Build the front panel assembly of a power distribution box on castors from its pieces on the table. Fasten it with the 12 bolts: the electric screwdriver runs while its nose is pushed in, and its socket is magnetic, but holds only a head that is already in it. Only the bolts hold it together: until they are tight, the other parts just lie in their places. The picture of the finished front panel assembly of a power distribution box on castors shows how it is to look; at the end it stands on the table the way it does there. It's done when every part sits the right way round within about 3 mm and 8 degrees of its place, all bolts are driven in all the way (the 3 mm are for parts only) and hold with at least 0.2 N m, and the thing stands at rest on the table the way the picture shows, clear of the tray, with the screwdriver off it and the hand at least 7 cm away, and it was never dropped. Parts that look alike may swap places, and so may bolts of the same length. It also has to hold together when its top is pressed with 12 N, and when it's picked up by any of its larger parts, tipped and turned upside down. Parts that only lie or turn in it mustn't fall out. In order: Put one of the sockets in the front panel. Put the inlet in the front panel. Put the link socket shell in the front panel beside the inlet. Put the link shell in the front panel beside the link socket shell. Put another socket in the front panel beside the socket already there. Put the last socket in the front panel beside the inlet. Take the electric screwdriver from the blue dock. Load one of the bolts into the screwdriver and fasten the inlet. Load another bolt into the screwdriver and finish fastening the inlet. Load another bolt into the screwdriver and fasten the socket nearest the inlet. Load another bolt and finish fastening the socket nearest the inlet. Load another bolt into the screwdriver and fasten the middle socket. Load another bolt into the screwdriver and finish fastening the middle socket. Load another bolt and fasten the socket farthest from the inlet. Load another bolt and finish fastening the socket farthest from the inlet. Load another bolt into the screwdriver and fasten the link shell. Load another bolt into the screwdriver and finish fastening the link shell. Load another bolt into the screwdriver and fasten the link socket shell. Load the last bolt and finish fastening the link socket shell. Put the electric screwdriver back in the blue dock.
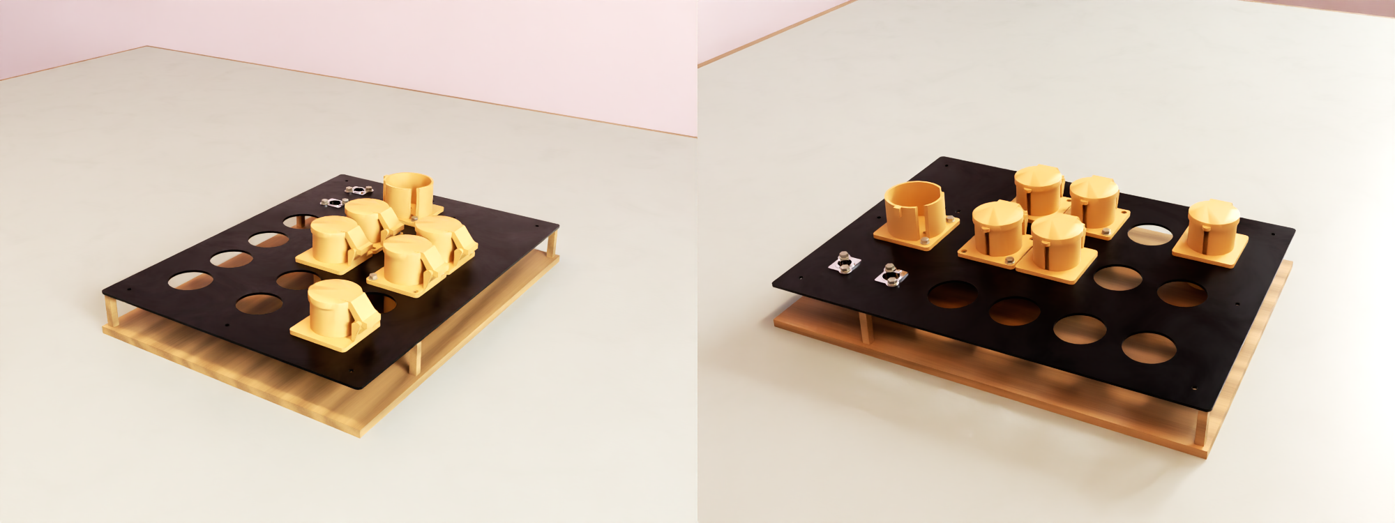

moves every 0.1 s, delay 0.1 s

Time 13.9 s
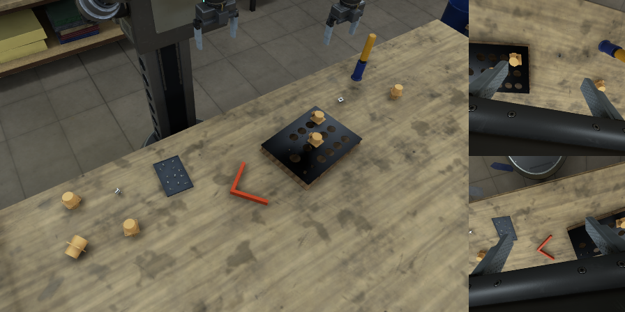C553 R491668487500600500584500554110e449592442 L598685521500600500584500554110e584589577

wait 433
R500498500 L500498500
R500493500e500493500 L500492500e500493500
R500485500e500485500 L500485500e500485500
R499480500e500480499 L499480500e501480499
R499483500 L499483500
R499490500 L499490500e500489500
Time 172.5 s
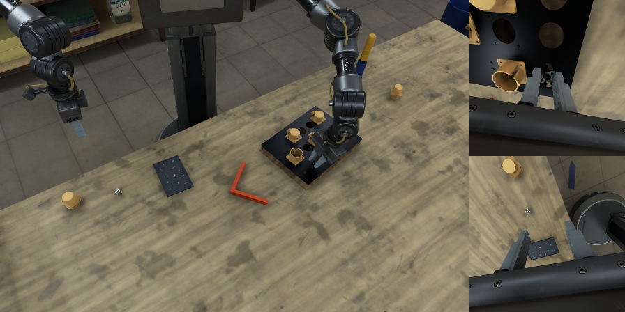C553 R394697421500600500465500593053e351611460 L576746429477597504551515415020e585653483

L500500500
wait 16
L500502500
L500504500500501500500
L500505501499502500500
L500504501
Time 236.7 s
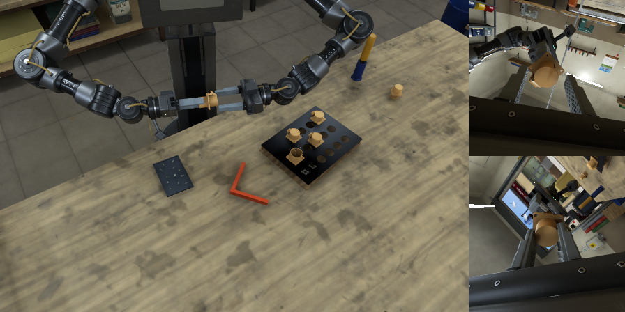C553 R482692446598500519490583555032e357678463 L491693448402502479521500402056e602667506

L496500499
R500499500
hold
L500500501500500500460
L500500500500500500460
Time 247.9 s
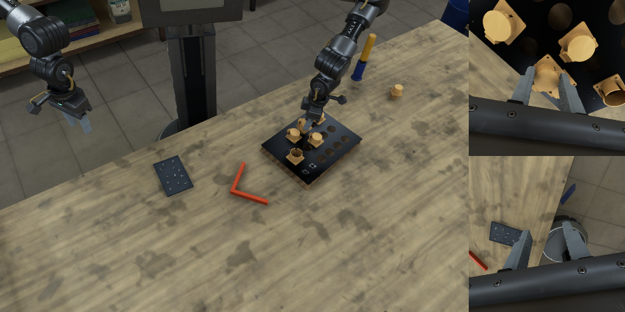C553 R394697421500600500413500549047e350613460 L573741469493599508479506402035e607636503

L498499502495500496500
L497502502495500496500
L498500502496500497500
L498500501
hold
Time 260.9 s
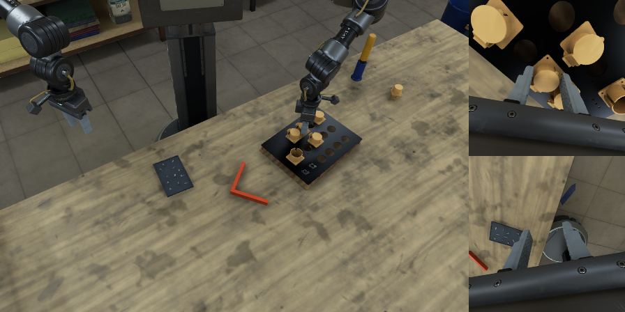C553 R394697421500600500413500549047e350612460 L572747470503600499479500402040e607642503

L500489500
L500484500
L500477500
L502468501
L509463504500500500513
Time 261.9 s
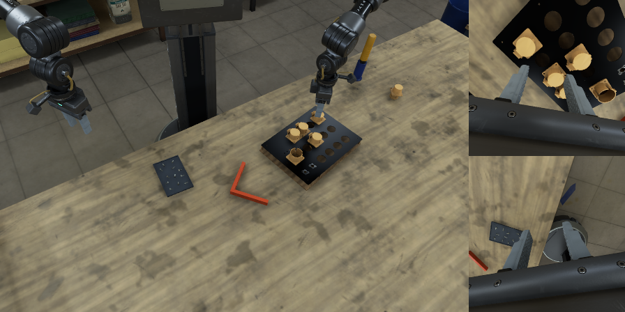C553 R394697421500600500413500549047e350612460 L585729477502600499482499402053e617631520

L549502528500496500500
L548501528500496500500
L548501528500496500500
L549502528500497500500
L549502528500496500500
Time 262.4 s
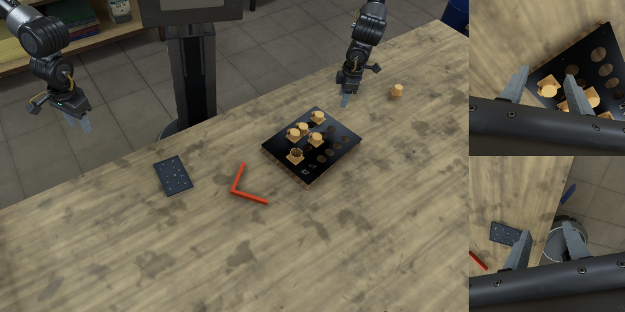C553 R394697421500600500413500549047e350612460 L609730490501600500488500401053e624633542

L549502528500496500500
L549501528500496500500
L549501529500496500500
L550501529500496500500
L550501528500496500500
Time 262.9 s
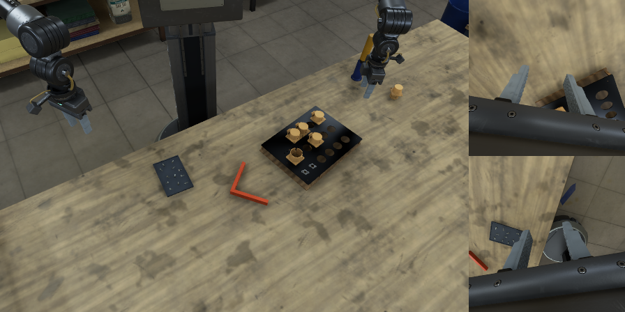C553 R394697421500600500413500549047e350612460 L634731504500600500495500400053e626637559

L549501527500497499500
L550501528501496499500
L549501528501496499500
L549501528500496500500
L547502527500497500500
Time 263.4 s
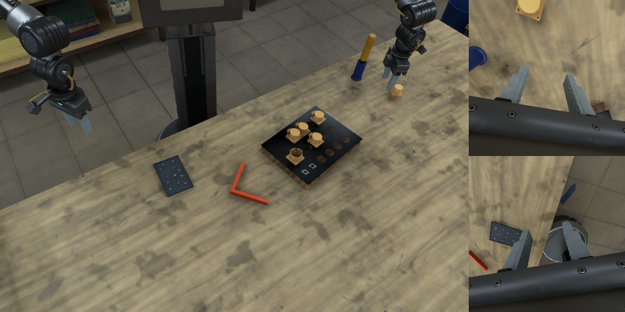C553 R394697421500600500413500549047e350612460 L659731517500600500501500400053e626638562

L543506524500497500500
L534511519500497499500
L521519512
L510523506
L504521501
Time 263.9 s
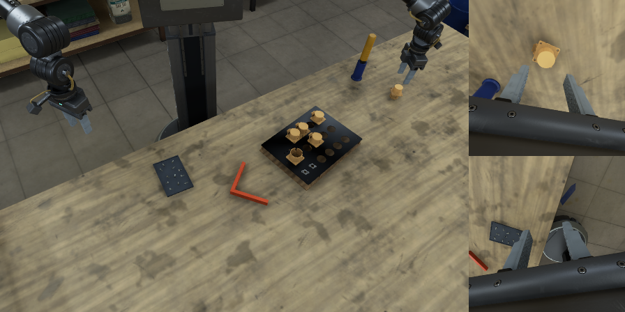C553 R394697421500600500413500549047e350612460 L678735528500600499506499400053e625641552

L501514500
L500507499
hold
hold
hold
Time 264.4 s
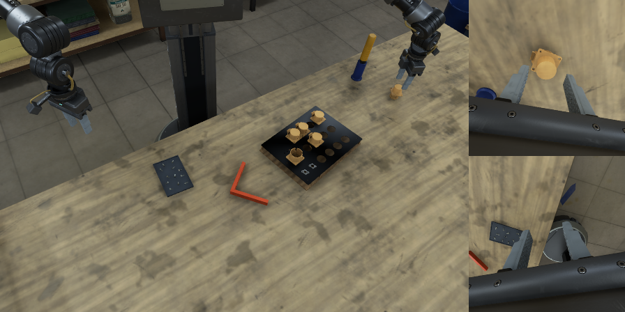C553 R394697421500600500413500549047e350612460 L679742528500600500506500400053e625645549

hold
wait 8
L500503500
L499506500
L499511500
L499515501
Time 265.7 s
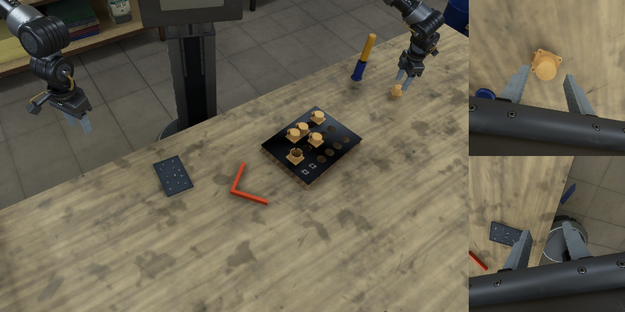C553 R394697421500600500413500549047e350612460 L678743528500600500506500400053e625646549

L500515501
L500512500
L500508500
L499505500
L499503500
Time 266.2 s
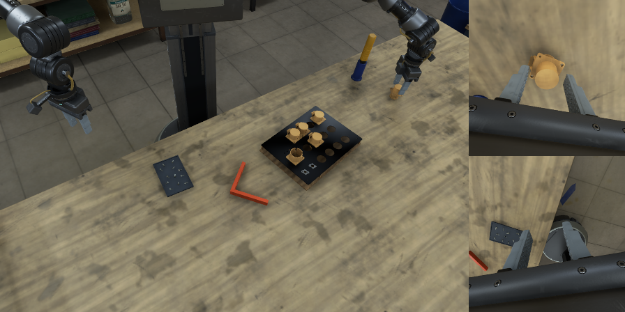C553 R394697421500600500413500549047e350612460 L678749528500600500506500400053e624650547

hold
L500501500
L500501499500499500460
L500501500500500500460
L500500500500500500460
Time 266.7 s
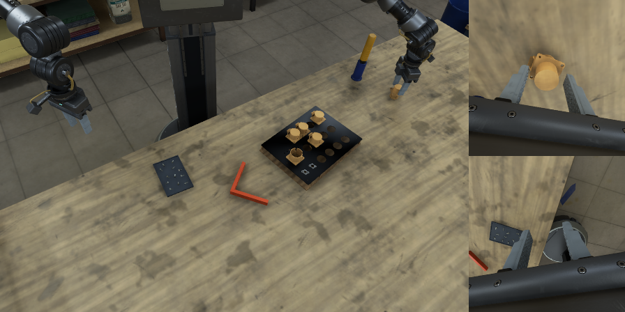C553 R394697421500600500413500549047e350612460 L678750528500600500507500400053e624650547

L500499500500500500460
L500499500500500500463
hold
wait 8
L500498500
L500494500
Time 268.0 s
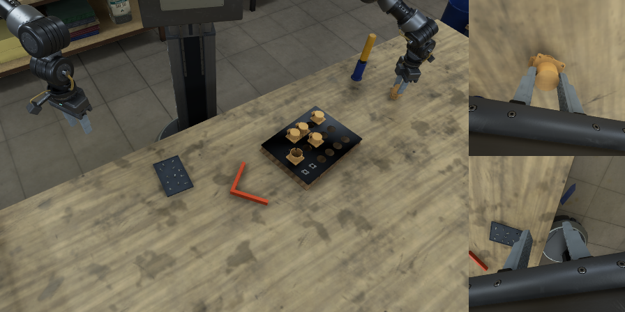C553 R394697421500600500413500549047e350612460 L678750528500600500506500400032e624651547

L500486500
L499476500
L500468500
L499465501
L500468501
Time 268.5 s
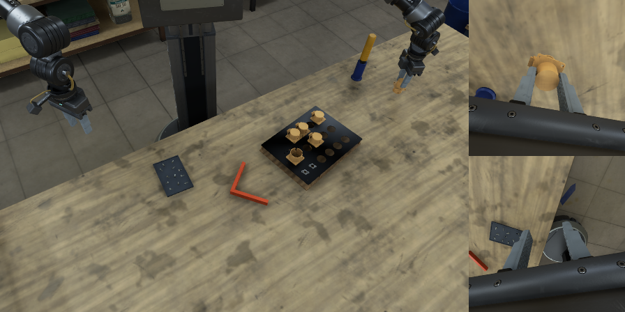C553 R394697421500600500413500549047e350612460 L678740528501600500506500400032e625645550

L499477500
L500486500
hold
hold
hold
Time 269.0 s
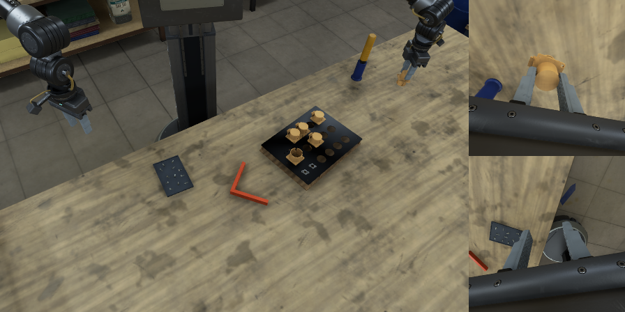C553 R394697421500600500413500549047e350612460 L678732528500600500507500400032e625640553

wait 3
R502500499 L500499503 B500500506
R508500496500498500500 L501499512500498500500 B500500517
R517500493500496500500 L504500526500496500500 B500500530
R526499491500495500500 L505501538500495500500 B500500542
R530499491500495501500 L504502543500495501500 B500500552
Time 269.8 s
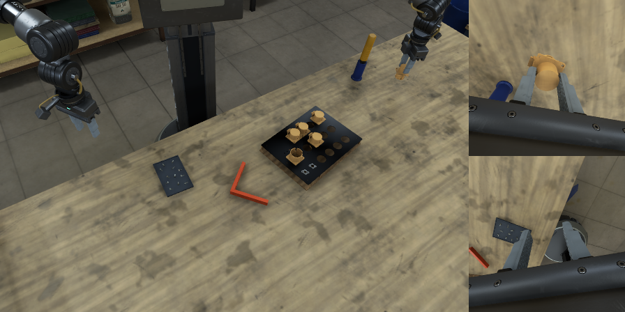C553 R403697417501600500410501543047e357612454 L680731542501600500513500401032e626640563

R530499492500495501500 L501501543500494500500 B500500561
R527500494500495500500 L498500539499495500500 B500500568
R523500496499495499500 L495498533500495500500 B500500575
R520499498499496499500 L494498528500496500500 B500500579
R515499500 L495499521500497500500 B500500580
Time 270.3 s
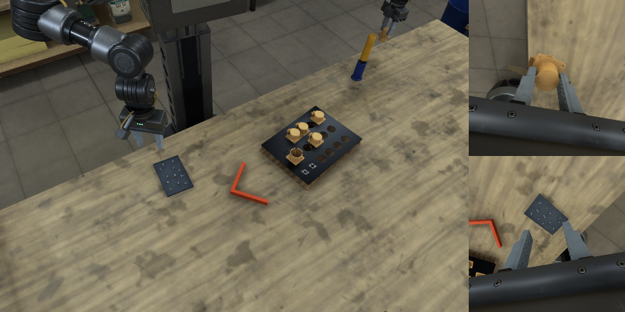C553 R452697406500600500401500513047e398611429 L676732610500600500543500410032e618640611

R511500500500498500500 L495500515 B500500582
R505500500 L497500507 B500500580
R499500500 L500500499 B500500575
R493500499500501500500 L503499492 B500500569
R487500496500502500500 L508499486500502500500 B500500561
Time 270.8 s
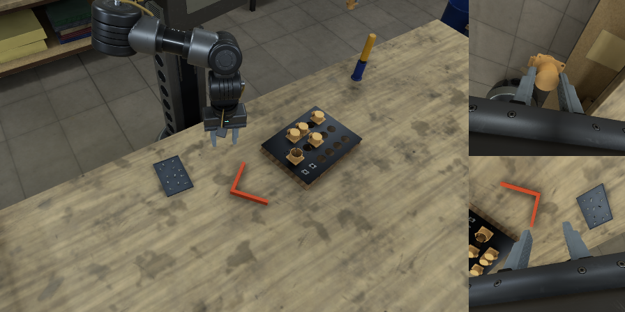C553 R503697410500600500402500481047e444611417 L652732675500600500569500428032e596640656

R483500494500503500500 L512498480501503500500 B500500553
R480501492500504500500 L516499476501504500500 B500500543
R477500491500505500500 L520499471500505500500 B500500531
R472500489500506500500 L523499467500506500500 B500500519
R469500488500506500500e469499493 L526498464500506500500
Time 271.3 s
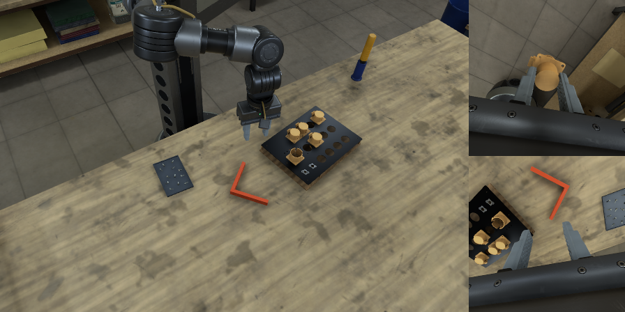C553 R521697416500600500405500469047e463612413 L636732697500600500578500437032e583641673

R470501488500505500500 L525498465500505500500
R476501490500504500500 L520499472500504500500
R485500495500503500500 L512500483
R493500499 L506501492500502500500
hold
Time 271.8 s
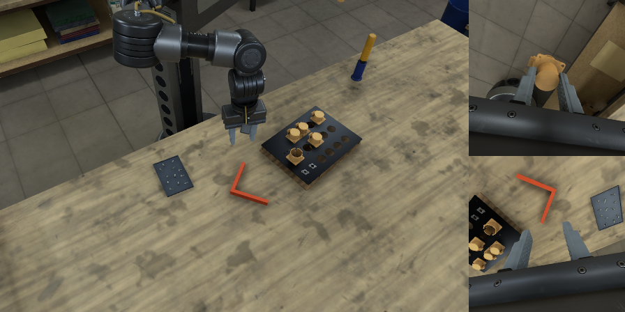C553 R511697412500600500403500476047e452612411 L645731685500600500573500432032e590641666

hold
R500500499
hold
hold
hold
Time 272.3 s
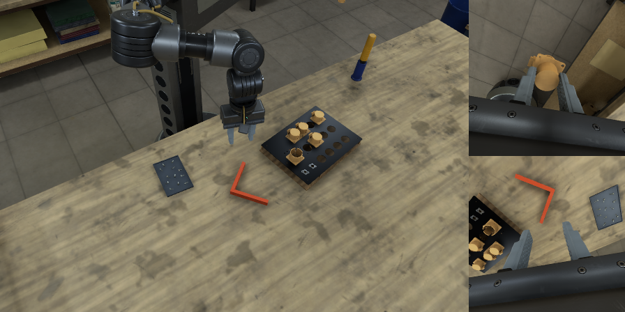C553 R510697412500600500403500476047e452612411 L645732684500600500573500431032e590641665

hold
hold
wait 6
R501500502501500499509 L499499497
R504500507503500497500 L497498492499500501500
R508501515506499495500e495500499 L493496484497500503500
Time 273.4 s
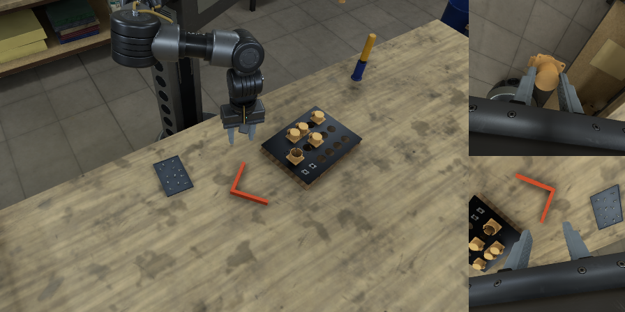C553 R511697413501600500403501476047e451612411 L645732683500600500573500431032e590641666

R514501523510499492500 L488494472494499505500
R518501530513498489500 L484492460492499507500
R520501533515498488500 L480491451490499508500
R520501534515498487500 L477489446489499509500
R521500534515499487500 L476489445488498510500
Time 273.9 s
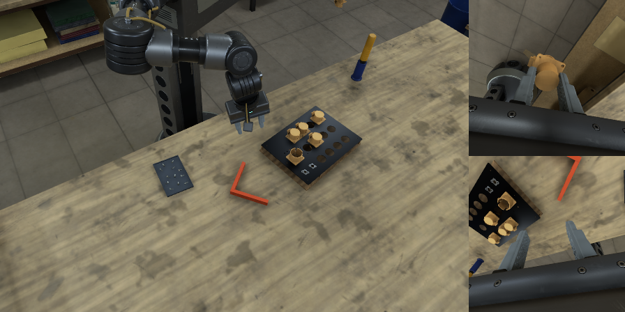C553 R519697426516597519405521476056e448616409 L638728666490599489573500432032e588639668

R521500535516499487500 L476489444488498510500
R521499535516498487500e490518497 L476489444488499510500
R520499534516498487500 L477489444489499510500e501499499
R520498534515498486500 L478489444489499510500
R521498533515499486500 L478488444488498510500
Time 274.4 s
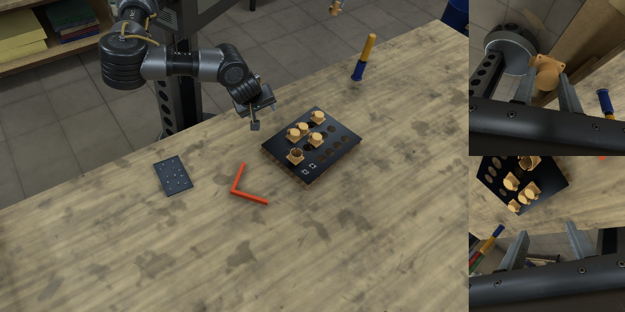C553 R529697443535583543413546482056e443625408 L626723639475592471575500434032e587639670

R520500533515499487500 L477489445488498510500
R520498534516498487500 L477487444488498510500
R519497534516498487500 L478487445489499510500
R519496534516498487500 L478487445488499510500
R519496533515499487500 L478487445488499510500
